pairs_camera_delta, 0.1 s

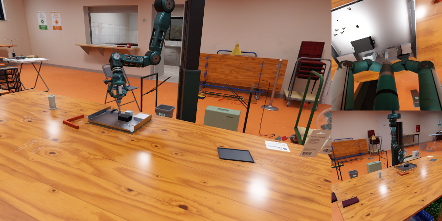R -288 -73 1276, -3 94 34, -38 -33 87, 24, tips 0 -21 134, 18 10 134, -17 10 133. Base. Camera 494, 5 -94 -34

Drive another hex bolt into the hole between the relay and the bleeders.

position x=+0 y=-1 z=+0 rotation rx=+0.0 ry=+0.0 rz=+0.1 grip=-15 thumb thumb_x=+1 thumb_y=+14 thumb_z=-11 index index_x=-14 index_y=-17 index_z=-15 middle middle_x=+7 middle_y=-3 middle_z=-4 | base forward=+0 left=+0 turn_left=+0.0
